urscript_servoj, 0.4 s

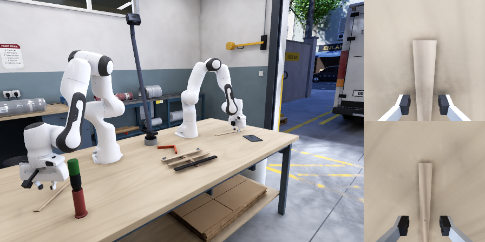R joints -14 22 -36 142 33 24 -34, 325 -742 832, 0 0 -100, -70 -71 0, 46. L joints -63 23 2 147 -4 10 18, 276 733 781, 0 -1 -100, 97 -25 0, 42. Camera 1359 -818 1316, -74 63 -23, 65 76 -3
servoj([-0.2483, 0.3804, -0.6279, 2.4747, 0.5696, 0.4123, -0.5915]) # right
rq_move(110) # right
servoj([-1.0973, 0.3987, 0.0351, 2.5737, -0.0665, 0.1744, 0.3192]) # left
rq_move(122) # left

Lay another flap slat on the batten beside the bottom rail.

servoj([-0.2483, 0.3794, -0.6279, 2.4756, 0.5700, 0.4113, -0.5919]) # right
servoj([-1.0952, 0.4219, 0.0306, 2.5665, -0.0680, 0.1546, 0.3183]) # left
